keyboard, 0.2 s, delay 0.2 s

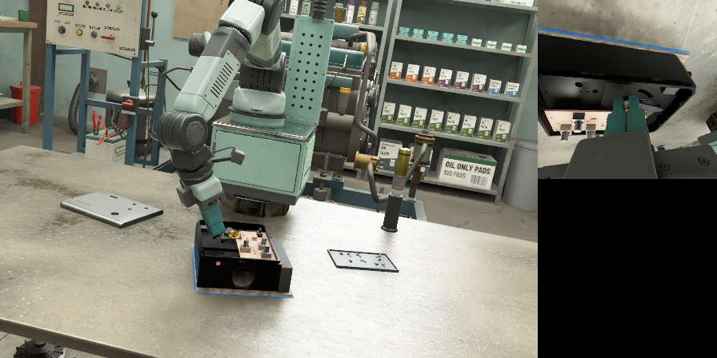R -55 410 1107, 36 90 26, -53 -3 84, 6. Camera 501, 4 26 97, 99 -14 0

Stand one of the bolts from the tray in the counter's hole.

> d3 f3 w1 x6
